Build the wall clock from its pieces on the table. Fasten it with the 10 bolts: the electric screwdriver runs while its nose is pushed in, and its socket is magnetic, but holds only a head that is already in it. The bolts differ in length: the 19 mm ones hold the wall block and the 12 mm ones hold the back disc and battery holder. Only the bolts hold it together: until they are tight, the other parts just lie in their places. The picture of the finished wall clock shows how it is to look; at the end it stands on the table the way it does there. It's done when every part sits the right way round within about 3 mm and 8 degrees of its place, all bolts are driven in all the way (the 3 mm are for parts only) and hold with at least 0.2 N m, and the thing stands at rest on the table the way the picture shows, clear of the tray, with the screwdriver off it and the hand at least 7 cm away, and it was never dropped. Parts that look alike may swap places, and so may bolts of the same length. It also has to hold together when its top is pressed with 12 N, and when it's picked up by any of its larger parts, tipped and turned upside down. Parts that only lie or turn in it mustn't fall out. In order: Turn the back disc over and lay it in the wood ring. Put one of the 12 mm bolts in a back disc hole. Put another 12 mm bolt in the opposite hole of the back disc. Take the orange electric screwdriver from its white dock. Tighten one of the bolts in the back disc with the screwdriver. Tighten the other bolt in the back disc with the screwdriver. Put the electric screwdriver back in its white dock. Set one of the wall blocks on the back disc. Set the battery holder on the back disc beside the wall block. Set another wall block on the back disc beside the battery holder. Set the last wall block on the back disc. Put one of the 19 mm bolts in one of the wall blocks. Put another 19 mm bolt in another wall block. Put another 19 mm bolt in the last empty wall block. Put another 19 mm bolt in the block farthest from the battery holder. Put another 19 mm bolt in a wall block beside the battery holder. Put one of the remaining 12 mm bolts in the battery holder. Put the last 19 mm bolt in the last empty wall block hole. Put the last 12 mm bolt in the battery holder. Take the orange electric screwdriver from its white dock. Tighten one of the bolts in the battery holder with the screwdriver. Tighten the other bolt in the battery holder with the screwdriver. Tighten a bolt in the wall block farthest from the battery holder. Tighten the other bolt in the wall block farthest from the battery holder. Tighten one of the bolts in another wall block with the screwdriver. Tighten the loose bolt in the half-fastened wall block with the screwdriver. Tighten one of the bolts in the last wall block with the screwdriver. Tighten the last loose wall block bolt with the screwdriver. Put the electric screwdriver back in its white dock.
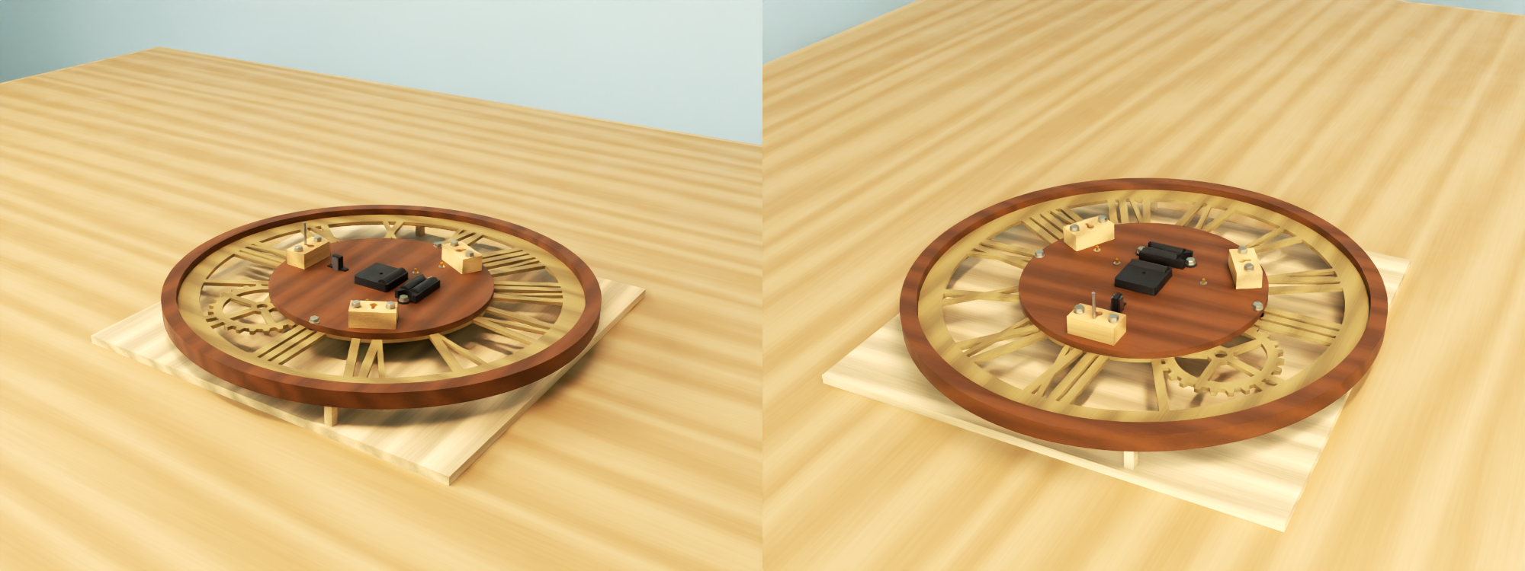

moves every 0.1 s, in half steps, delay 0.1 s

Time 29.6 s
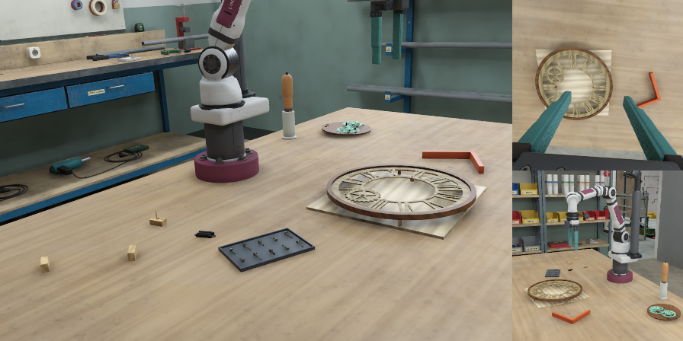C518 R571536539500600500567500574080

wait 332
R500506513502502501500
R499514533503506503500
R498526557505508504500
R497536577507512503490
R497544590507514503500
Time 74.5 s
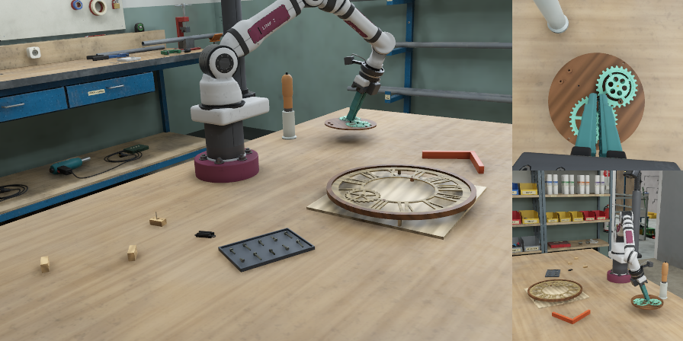C518 R569592641467590527570505572003

R498500458500462500500
R498502458500464500500
R501502457500464500500
R501504457497464500500
R500504456497464500500
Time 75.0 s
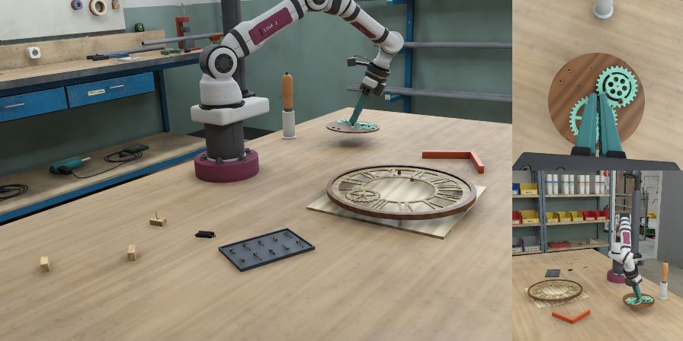C518 R568592629460590515542504591003

R501504457500464500500
R502506456500462500500
R504508457500462500500
R504508457498464499500
R501510457498464499500
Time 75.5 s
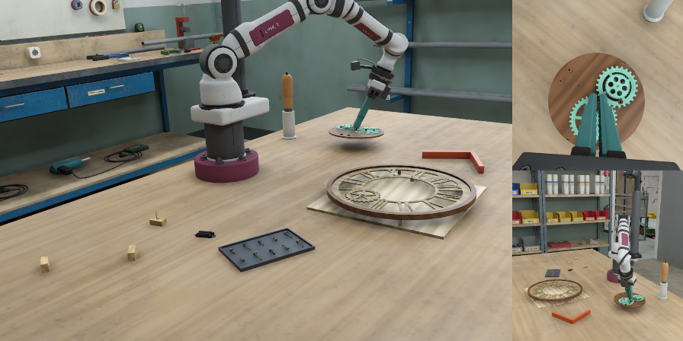C518 R569593618457590500510504599003

R502510456499464502500
R503514458499464502500
R505516463500468500500
R503518471498474499500
R501520483498484499500
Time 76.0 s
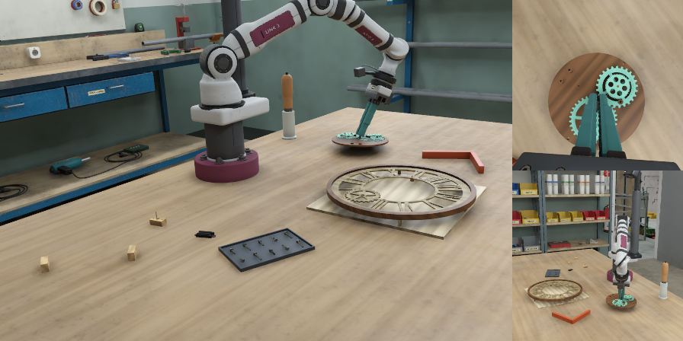C518 R570597607459590487478504597003

R499516492
R500508497500498500500
R500502500
hold
hold
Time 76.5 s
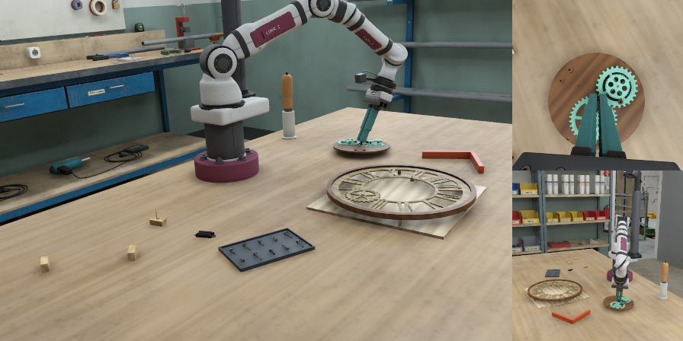C518 R570600605460590483470505595003

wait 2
R501500498
R501502498
R501504498
R500506500
R500506500
R500506500
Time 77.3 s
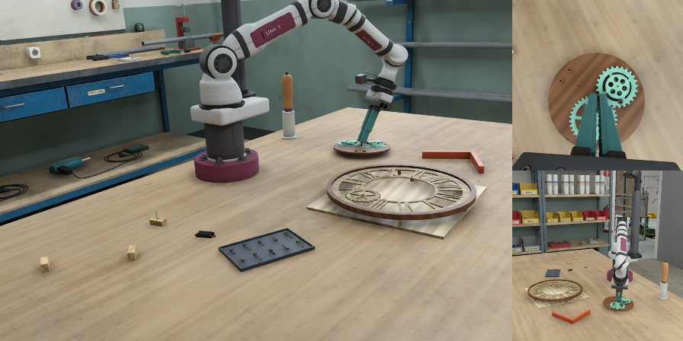C518 R570601604460590483471505595003

R500500500
hold
hold
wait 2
R500500500500500500514
R500500500500500500508
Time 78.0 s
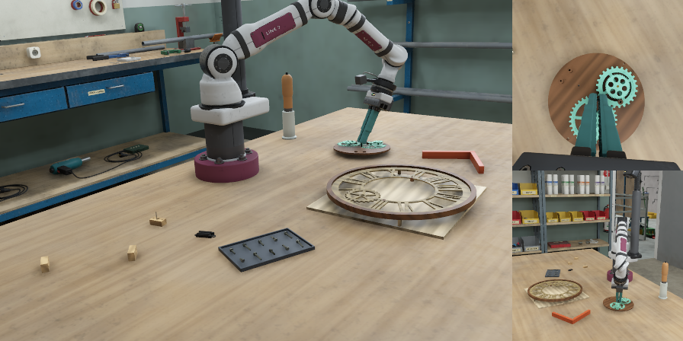C518 R570601604460590483471505595003

hold
hold
hold
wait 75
R500490500
R500474500
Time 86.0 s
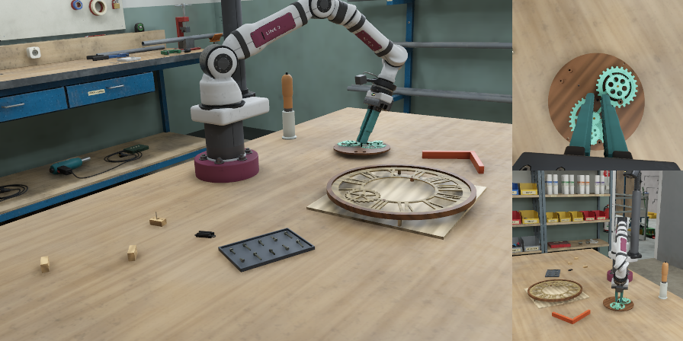C518 R570601604460590483471505595011

R494462495506504499500
R487460484513514500500
R482468475520520501504
R480478471526524500500
R477486471528526500503
